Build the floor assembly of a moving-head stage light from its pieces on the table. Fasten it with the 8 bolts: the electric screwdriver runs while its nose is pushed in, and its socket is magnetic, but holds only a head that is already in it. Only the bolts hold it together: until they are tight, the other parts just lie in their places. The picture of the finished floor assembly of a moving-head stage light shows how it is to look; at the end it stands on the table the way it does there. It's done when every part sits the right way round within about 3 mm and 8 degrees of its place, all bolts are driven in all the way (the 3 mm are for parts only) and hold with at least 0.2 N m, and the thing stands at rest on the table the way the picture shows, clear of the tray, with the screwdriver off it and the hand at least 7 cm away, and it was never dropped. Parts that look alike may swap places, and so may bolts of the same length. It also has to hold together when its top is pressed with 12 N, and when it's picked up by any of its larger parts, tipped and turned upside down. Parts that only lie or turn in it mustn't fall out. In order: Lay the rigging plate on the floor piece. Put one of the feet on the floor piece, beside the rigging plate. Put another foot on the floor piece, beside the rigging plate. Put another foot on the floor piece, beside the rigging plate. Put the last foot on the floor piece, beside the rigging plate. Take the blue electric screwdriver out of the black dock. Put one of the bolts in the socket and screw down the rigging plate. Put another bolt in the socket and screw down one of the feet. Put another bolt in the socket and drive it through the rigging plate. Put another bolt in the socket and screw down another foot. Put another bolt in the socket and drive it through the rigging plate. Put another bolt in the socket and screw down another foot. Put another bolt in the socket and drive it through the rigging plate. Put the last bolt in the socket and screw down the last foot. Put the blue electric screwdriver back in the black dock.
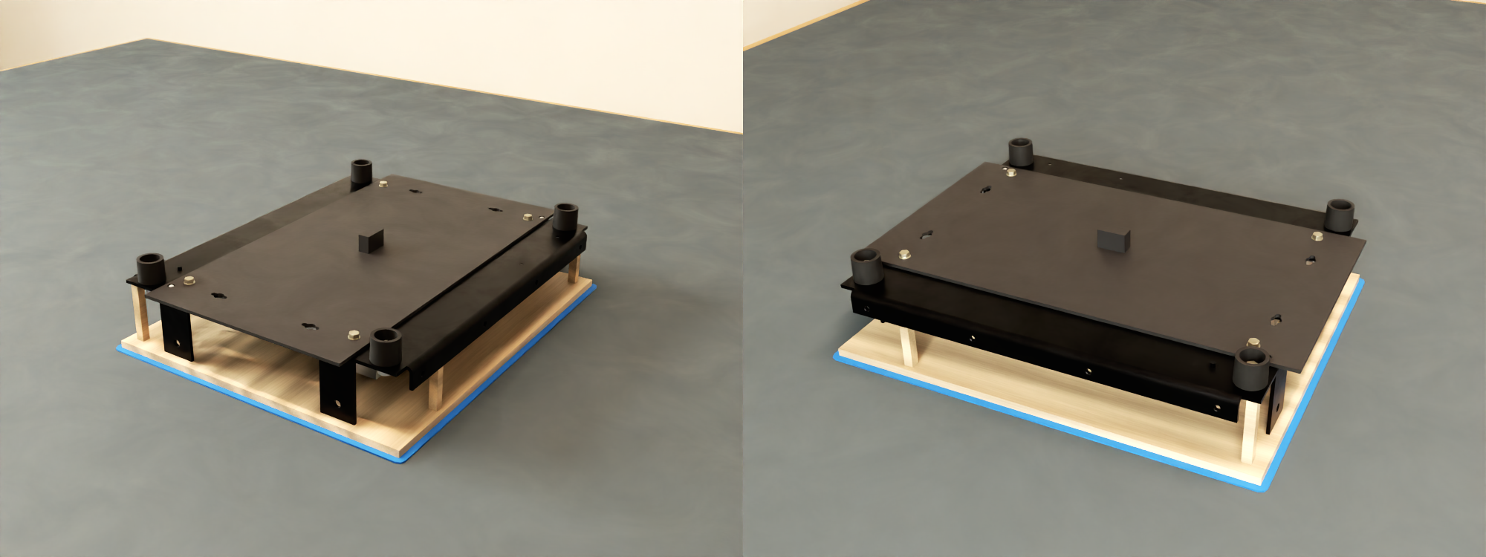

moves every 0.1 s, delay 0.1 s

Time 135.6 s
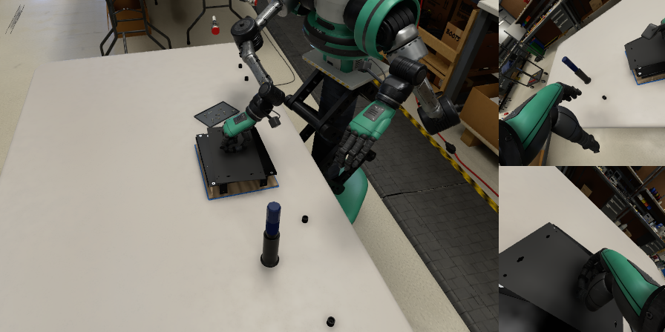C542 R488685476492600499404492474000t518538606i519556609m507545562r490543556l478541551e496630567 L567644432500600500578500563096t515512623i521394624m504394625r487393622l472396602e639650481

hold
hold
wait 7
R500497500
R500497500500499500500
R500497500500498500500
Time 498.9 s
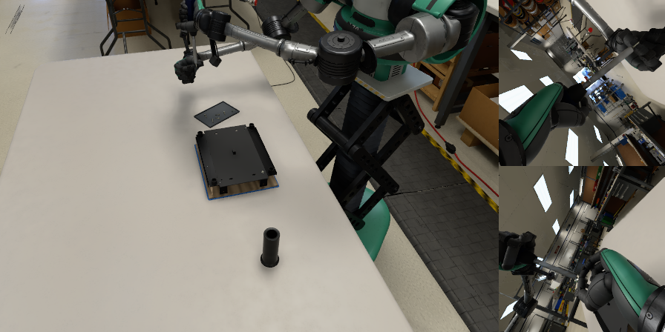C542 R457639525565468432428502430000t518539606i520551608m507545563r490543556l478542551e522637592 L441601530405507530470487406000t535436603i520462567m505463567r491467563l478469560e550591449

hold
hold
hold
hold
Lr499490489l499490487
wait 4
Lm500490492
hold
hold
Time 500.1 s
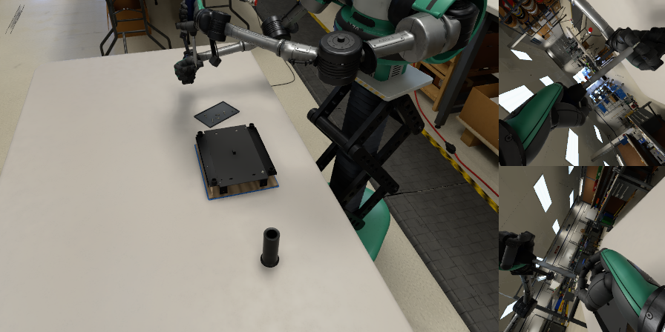C542 R456639525565468432428502430000t518539606i520551608m507545563r490543556l478542551e522637592 L441601530405507530470487406000t535436603i520462567m506463568r491467563l478469560e550591449

hold
Lm500491491
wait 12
Lm499491491
hold
hold
hold
hold
hold
hold
Lr498489490
Lm500491491
hold
hold
Ll500490487
hold
hold
hold
Lr499490490
hold
hold
hold
Lm500491490
hold
Lr499490489
hold
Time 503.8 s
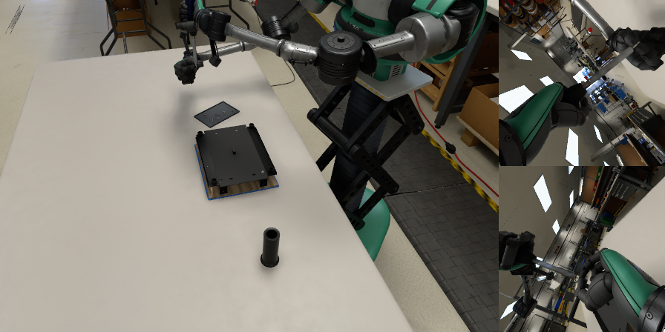C542 R456639525565468432428502430000t518539606i520551608m507545563r490543556l478542551e522637592 L441601530405507530470487406000t535436603i520462567m506463567r491467563l478469560e550591449

hold
hold
Lm500491491
Ll499490487
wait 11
Lr499489490
hold
hold
hold
hold
hold
hold
hold
hold
hold
Lm499490492
hold
hold
hold
Rt501505497 Lm500491491
hold
hold
hold
Lr499490489
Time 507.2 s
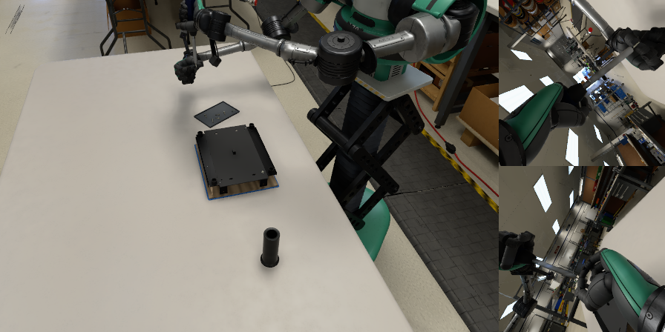C542 R456639525565468432428502430000t519539606i520551608m507545563r490543556l478542551e522637592 L441601530405507530470487406000t535436603i520462567m505463568r491467563l478469560e550591449

hold
hold
Li501493491
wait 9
Lm500491490
Ll500490487
hold
hold
hold
R501500500t500504498i500497498 Lm500491491
Rt500501500i500499500
Rt500499500i500501500
R500500500t500498500i500502500
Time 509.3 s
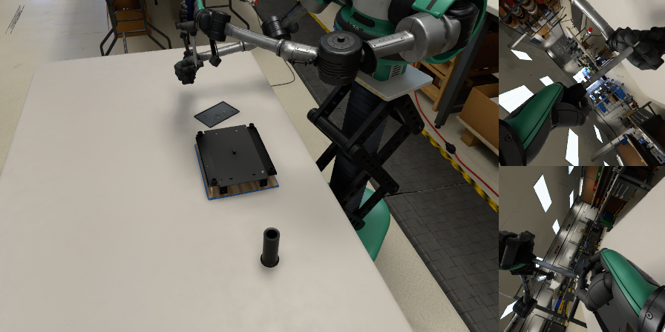C542 R457639525565468432428502430000t519538606i519551608m507545563r490543556l478542551e523637592 L441601530405507530470487406000t535436603i520462567m506463567r491467563l478469560e550591449

Rt500497500i500503500 Lr498490490
Rt500497500i500503500
Rt499496500i499507500m500499505r500498504l500498504
Rt499498500m500498507l500499503
Rm499499509r500498507l501498506
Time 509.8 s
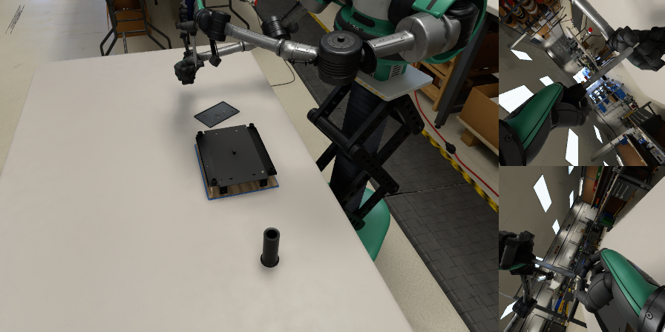C542 R456639525565468432428502430001t518534606i519557608m507544565r490542557l478541553e522637592 L441601530405507530470487406000t535436603i520462567m506463567r490467563l478469560e550591449

Rl500500503 Lm499491491
R501501500501500500500m499501504r500500502l500500503 L502499499
R502506501502500500500r500500502l500500502 L505499495
R504512503505501499500r500500502 L509500489500499500500
R508517504512502496500m500500501 L517506479500498500500r499489490l499490487
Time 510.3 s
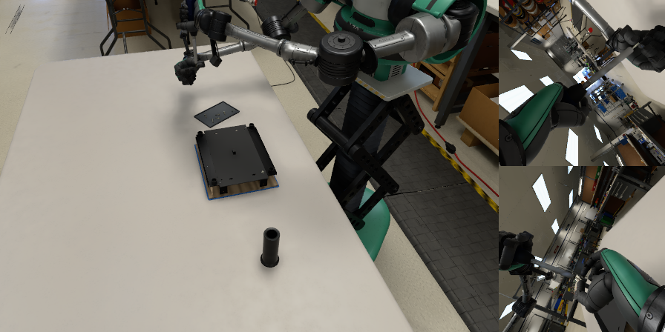C542 R457641525565469431428503431003t518534606i518560608m506544573r490541563l478540558e523638593 L442601529405507530470487406000t535436603i520462567m505463567r490467563l478469560e552591446

R512520505518504494500r500500502l500500501 L525513469500497499500
R514522506524504494500 L531519462500497499500
R515523507527504494500t500503500i500497500r500499501l501499501 L534521459500496499500
R515521508529504494500t500502499i500498499e512475544 L533522458500495500500
R515519508529504494500t500504498i500495498m500500497r500500497l501500498 L532521459500494500500i500493491m500491491
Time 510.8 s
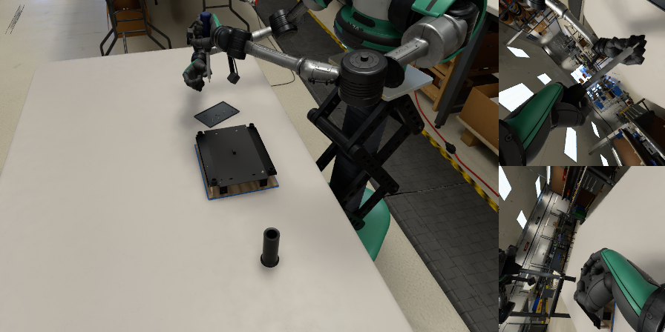C542 R463653528558492419426535443001t518535606i518559608m506544574r490540566l479539559e531632611 L456610511403507523476487404000t535436603i520462567m505463567r491467563l478469560e566595425

R514517508529503495500t501505497i501495497r500500497 L531521460500493500500
R513517508529503497500t501504498i501496498m500500497r500500497l501500497 L532520459500493499500
R512516508530503498500m500500497r500500497l500500498 L533520458500493499500
R513515508530502500500t500501500i500498500m500500497l500500498 L533520457500493499500
R514515508530502501500t499496503i499503503m501500500r500500499l500500499 L533521457500493500500
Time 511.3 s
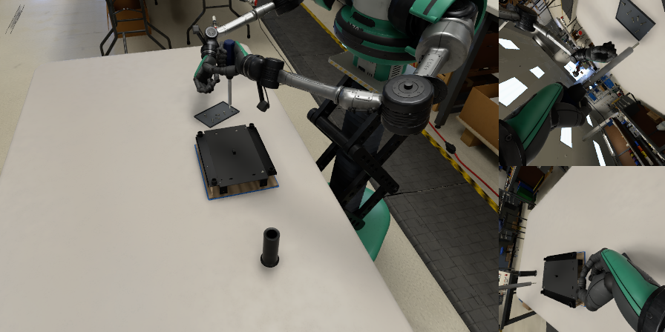C542 R469664532554531422426562474000t518540604i519554605m506543569r490540562l479539556e528612626 L473620490401507511488488402000t535436603i520462567m505463567r491467563l478469560e587600410

R514516509530503503500t499497503m500500502r499501504l499500503 L533523456500493500500i501493491
R515517510529504506500i499503502 L533524456500493500500r499490489
R516518510528504509500i500501500m500500502 L533524456499494500500
R517520511527506511500m500500502r500500502l501500502 L533524457499494500500
R517521513525508514500m500500502 L532523460500495500500
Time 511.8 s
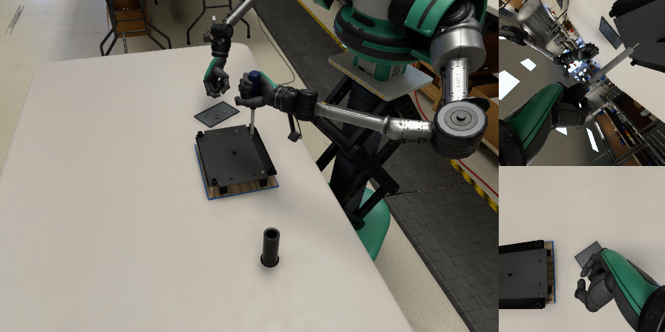C542 R477675538544572446419558511000t518537607i518557608m506543571r490541565l478539559e523600628 L491632467400507500499487401000t535436603i520462567m505463567r491467563l478469560e615611407

R518522515523510517500m500500502 L529522465500496500500
R520523517520511518500m500500502r500499500 L523520471500497500500m500490492
R522524520518513518500 L514517482
R521523523515515518500 L507514491r499489490
R517518527512514516500 L502508497500499499500
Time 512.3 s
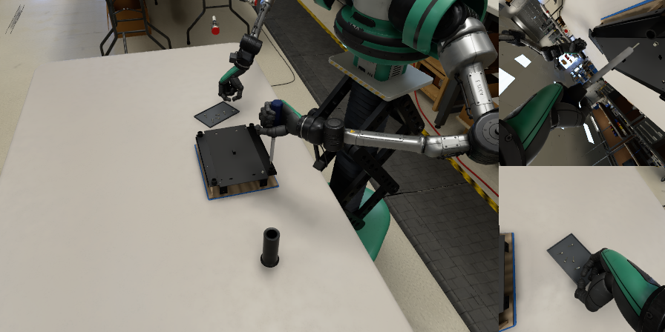C542 R486688549505596473413518546000t518537607i519557608m506543574r490540566l479539560e528608628 L502643452400506495504487401000t535436603i520462567m505463567r491467563l478469560e631617411

R511514527509512512500
R506514519505508507500
R503515508
R501509502501501500500 Lm500491491
R500503500
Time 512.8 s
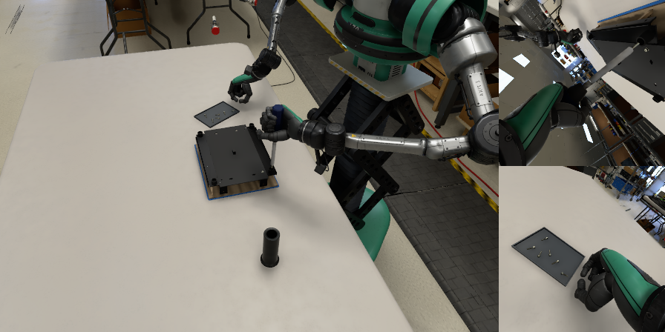C542 R489694557491598480418504557000t518537607i519557608m506543574r490540566l479539560e532612628 L503644452400507494505487401000t535436603i520462567m505463567r491467563l478469560e631617411

hold
L500499500500500500500
hold
hold
hold
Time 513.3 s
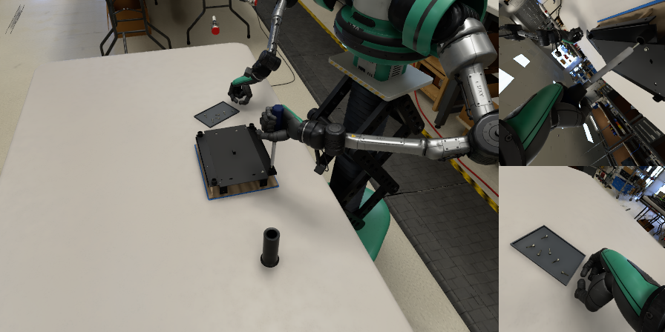C542 R488695557491598481418504557000t518537607i519557608m506543574r490540566l479539560e532613628 L502644452400506494505487401000t535436603i520462567m506463567r491467563l478469560e631617412

hold
hold
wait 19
Li501493491
Ll500490488
hold
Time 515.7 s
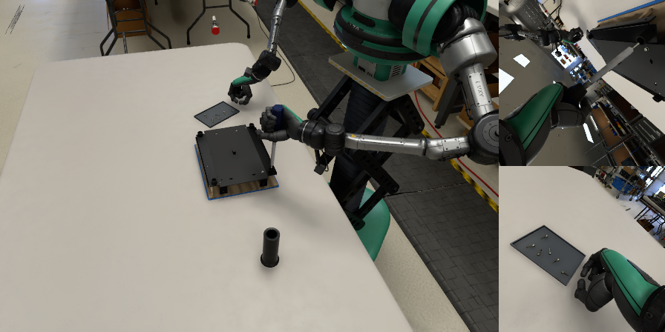C542 R488695557491598481418504557000t518537607i519557608m506543574r490540566l479539560e532613628 L502644452400506494505487401000t535436603i520462567m506463567r491467563l478469560e631618412

hold
hold
Lm499491491
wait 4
Lm500491491
hold
hold
Ll499490487
hold
hold
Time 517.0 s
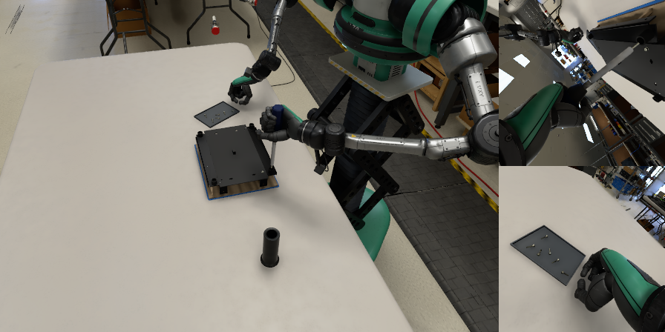C542 R488695557491598481418504557000t518537607i519557608m506543574r490540566l479539560e532613628 L502644452400506494505487401000t535436603i520462567m505463567r491467563l478469560e631618412

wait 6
L501500500
L501502500
L501504501
L500506501r498489490
L500505501
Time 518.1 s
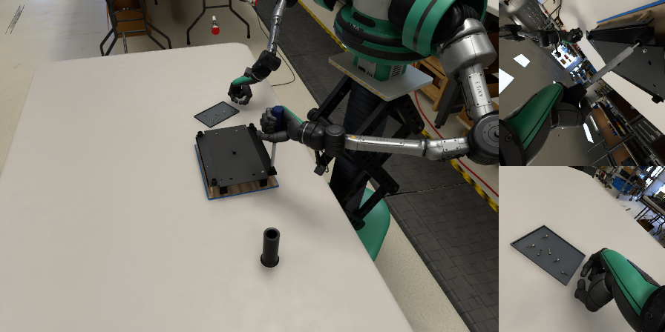C542 R488695557491598481418504557000t518537607i519557608m506543574r490540566l479539560e532613628 L502646452400506494505487401000t535436603i520462567m505463567r490467563l478469560e631619412

L500504500m500491491
L501502500
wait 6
Lr499489490
hold
hold
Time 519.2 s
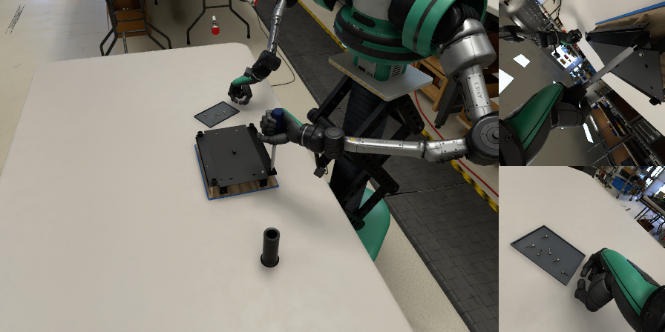C542 R488695557491598481418504557000t518537607i519557608m506543574r490540566l479539560e532613628 L503647452400506494505487401000t535436603i520462567m505463567r491467563l478469560e631619413

hold
hold
hold
hold
Li500493491
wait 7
L500500500
L499501501
L500501501
L501501500i501493491
L501501500
L501502499
L501502499
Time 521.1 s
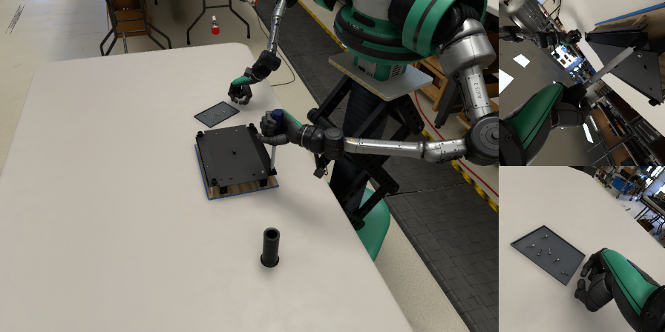C542 R488695557491598481418504557000t518537607i519557608m506543574r490540566l479539560e532613628 L503648452400506494505487401000t535436603i520462567m505463567r491467563l478469560e631620413

L501502498
hold
L501500499
hold
hold
hold
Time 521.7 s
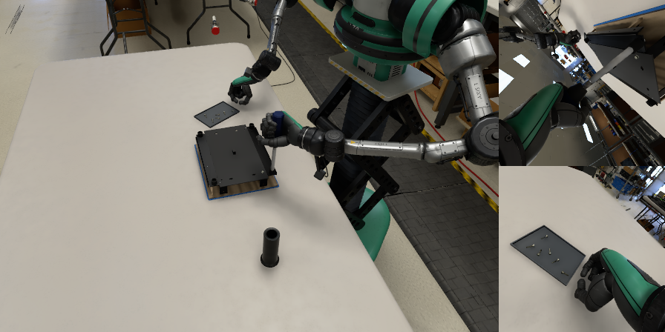C542 R488695557491598481418504557000t518537607i519557608m506543574r490540566l479539560e532613628 L503649452400506494505487401000t535436603i520462567m505463567r491467563l478469560e631620413

Lr499489490
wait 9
L500500500
L500501501
L499501501
hold
L499500500
L499500500
L499500499l499490486
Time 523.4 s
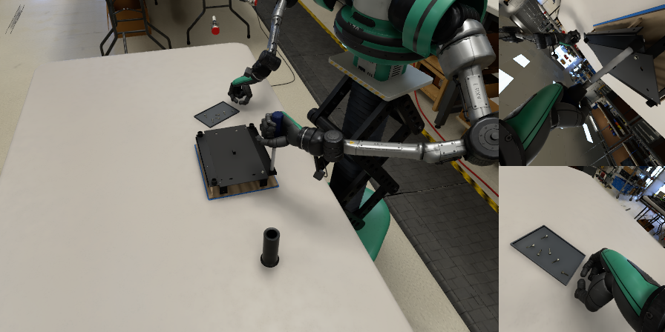C542 R488695557491598481418504557000t518537607i519557608m506543574r490540566l479539560e532613628 L502649452400507494505487401000t535436603i520462567m505463567r491467563l478469560e631621414

L500499498
L502499498
L503499500
L503499502
L501500504
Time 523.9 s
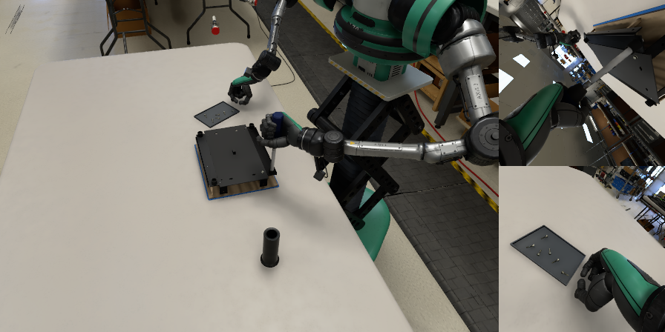C542 R488695557491598481418504557000t518537607i519557608m506543574r490540566l479539560e532613628 L503649452400506494505487401000t535436603i520462567m505463567r491467563l478469560e631621414

L499500503
L498500500
Li501493492
L501501499r499490490
Ll500490487
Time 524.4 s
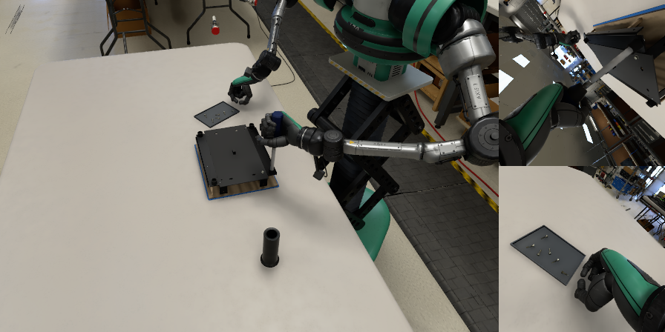C542 R488695557491598481418504557000t518537607i519557608m506543574r490540566l479539560e532613628 L502649452400507494505487401000t535436603i520462567m505463567r491467563l478469560e631621414

hold
hold
Lm500491492
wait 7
L500502500i501493491
L500504500
L500505500
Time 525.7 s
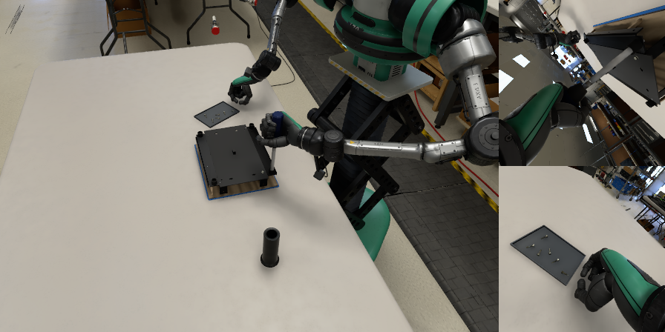C542 R489695557491598481418504557000t518537607i519557608m506543574r490540566l479539560e532613628 L503650452400507494505487401000t535436603i520462567m506463567r491467563l478469560e631621414

L501506500
L501506500
hold
hold
L501505500
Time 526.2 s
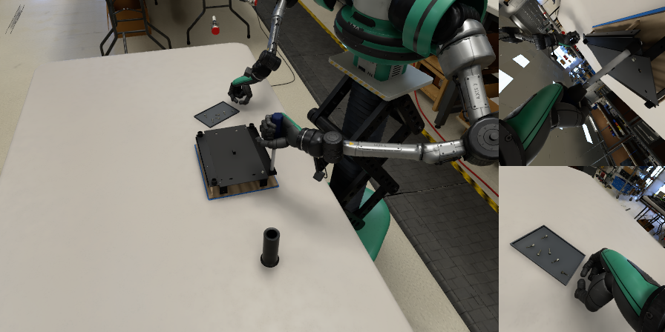C542 R489695557491598481418504557000t518537607i519557608m506543574r490540566l479539560e532613628 L502651452400507494505487401000t535436603i520462567m506463567r491467563l478469560e631621414

L501506500
hold
hold
hold
L501506500l499490488
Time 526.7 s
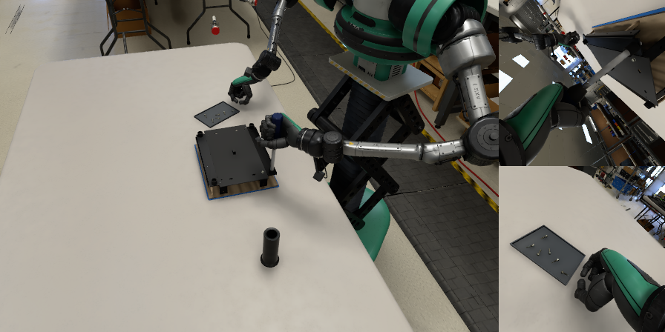C542 R489695557491598481418504557000t518537607i519557608m506543574r490540566l479539560e532613628 L502651452400508494505487401000t535436603i520462567m506463567r491467563l478469560e630621414

hold
hold
hold
L501506500
Lm499491491
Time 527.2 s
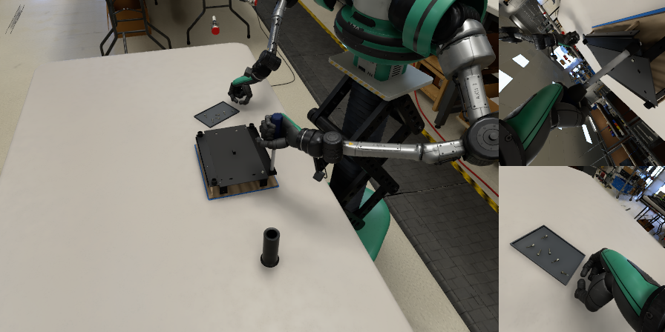C542 R489695557491598481418504557000t518537607i519557608m506543574r490540566l479539560e532613628 L502651452400508494505487401000t535436603i520462567m506463567r491467563l478469560e630621414

hold
hold
L501506499m500491491
Li500493491l500490487
L502506500
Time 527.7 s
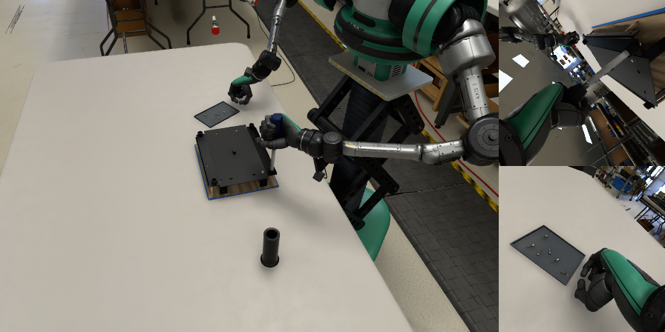C542 R489695557491598481418504557000t518537607i519557608m506543574r490540566l479539560e532613628 L502651452400508494505487401000t535436603i520462567m505463567r491467563l478469560e630621414

hold
L501506500
hold
Li501493491
hold
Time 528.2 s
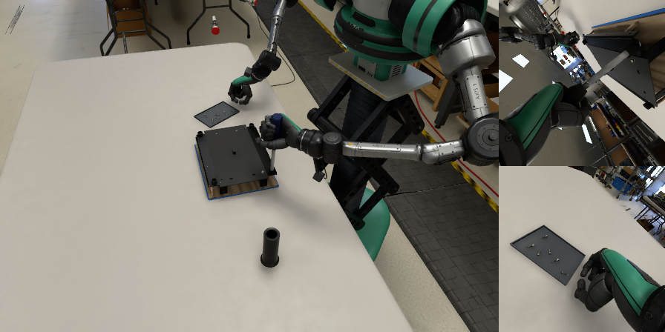C542 R489695557491598481418504557000t518537607i519557608m506543574r490540566l479539560e532613628 L502651452400508494505487401000t535436603i520462567m505463567r491467563l478468560e630621414

L501506500
hold
Lm501491491
L502506499
hold
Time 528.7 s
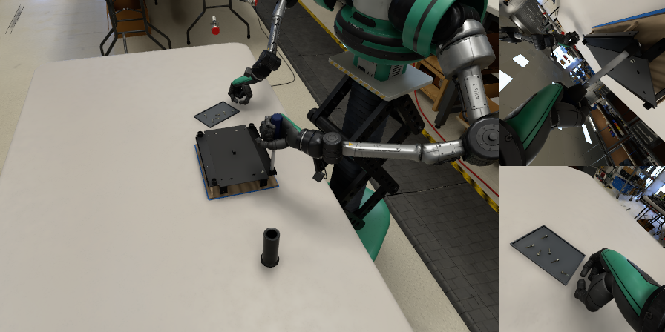C542 R489695557491598481418504557000t518537607i519557608m506543574r490540566l479539560e532613628 L502651452400508494505487401000t535436603i520462567m506463567r491467563l478468560e630622414

L501506500
L501506500m500491491
hold
hold
L501506500
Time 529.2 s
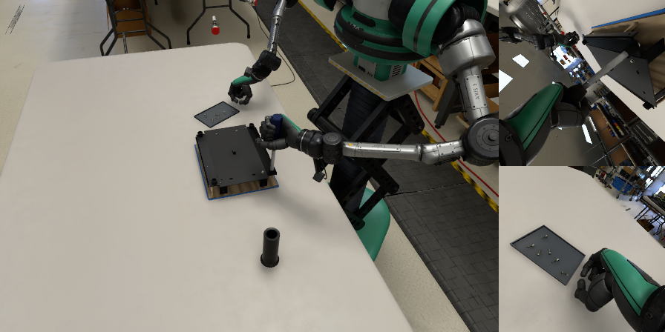C542 R489695557491598481418504557000t518537607i519557608m506543574r490540566l479539560e532613628 L502652452400508494505487401000t535436603i520462567m506463567r491467563l478468560e630622414

hold
hold
hold
L502506500
hold
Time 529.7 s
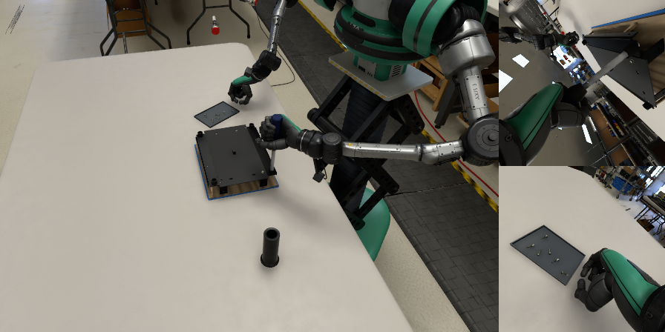C542 R489695557491598481418504557000t518537607i519557608m506543574r490540566l479539560e532613628 L502652452400508494505487401000t535436603i520462567m506463567r491467563l478468560e630622414

L501506500
Lm499491491
hold
Li501493491
L502506500
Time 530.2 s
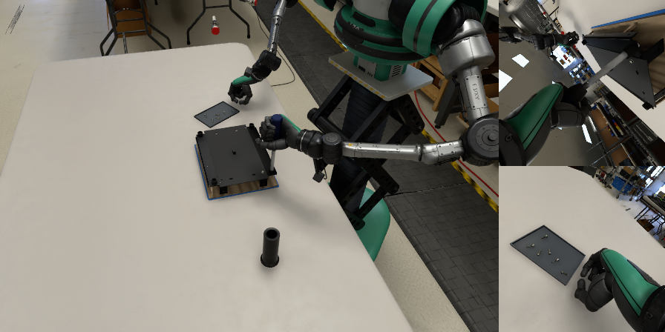C542 R489695557491598481418504557000t518537607i519557608m506543574r490540566l479539560e532613628 L502652452401508493506487401000t535436603i520462567m505463567r491467563l478469560e630622414

hold
hold
hold
hold
Lm500491492
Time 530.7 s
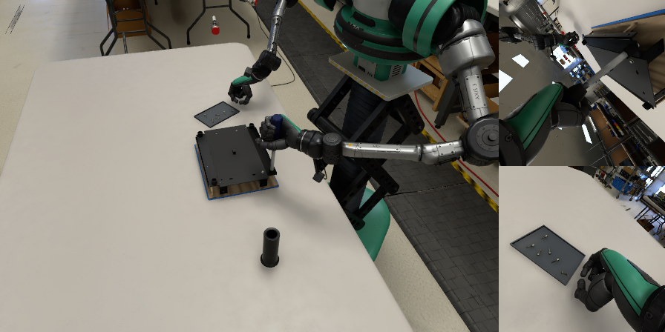C542 R489695557491598481418504557000t518537607i519557608m506543574r490540566l479539560e532613628 L502652452400508494505487401000t535436603i520462567m505463567r491467563l478469560e630622414

Le504510508
hold
hold
hold
hold
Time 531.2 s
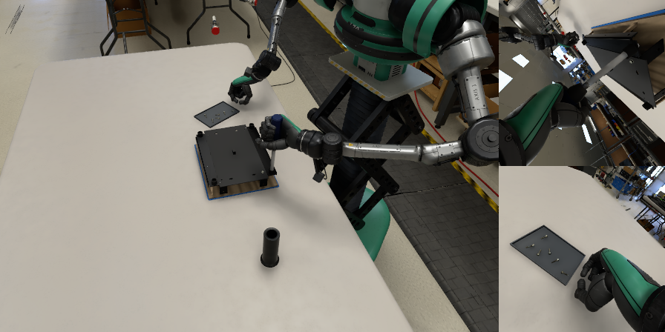C542 R489695557491598481418504557000t518537607i519557608m506543574r490540566l479539560e532613628 L502652452400508494505487401000t535436603i520462567m505463567r491467563l478469560e631623415

Lm501491491
hold
L502505500
L502503500l499490488
L501500500
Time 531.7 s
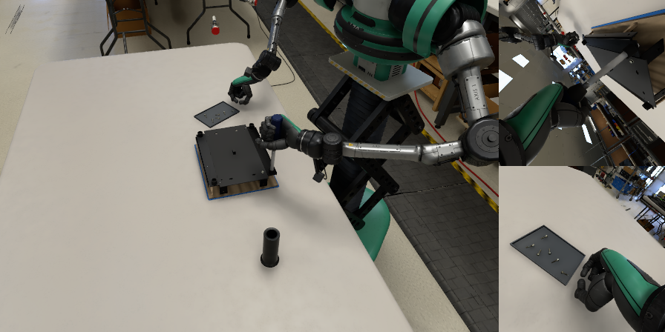C542 R489695557491598481418504557000t518537607i519557608m506543574r490540566l479539560e532613628 L502652452400508494505487401000t535436603i520462567m506463567r491467563l478469560e631623415

L501497500
L502493500
L502490501m500491492
L501486501
L501486500i501493491m499491492
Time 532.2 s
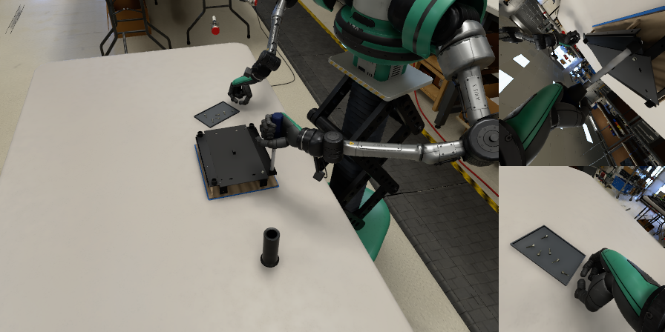C542 R488695557491598481418504557000t518537607i519557608m506543574r490540566l479539560e532613628 L503648452400506494505488401000t535436603i520462567m506463567r491467563l478469560e632621414

L500488500r498489490
L500490500
L500494499
L500497499
Ll500490487
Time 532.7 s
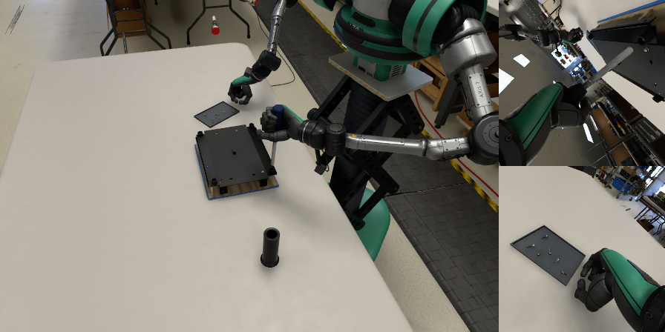C542 R488695557491598481418504557000t518537607i519557608m506543574r490540566l479539560e532613628 L503644452400507494505487401000t535436603i520462567m505463567r490467563l478468560e631619412

hold
hold
Lr499489490
hold
Lm500491491
hold
hold
hold
hold
hold
hold
hold
hold
hold
hold
hold
hold
Ll499490487
hold
hold
hold
hold
hold
Li500493491r499489490
hold
hold
hold
hold
hold
hold
Li501493491
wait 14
Ll500490486
hold
hold
hold
hold
hold
hold
hold
hold
hold
Lr499490490
hold
Ll499490487
hold
hold
hold
hold
hold
hold
hold
hold
hold
Ll500490487
hold
hold
hold
hold
hold
hold
hold
hold
hold
hold
hold
hold
Ll499490487
hold
hold
hold
hold
hold
hold
hold
hold
hold
hold
R497501496
R493503492500499500500
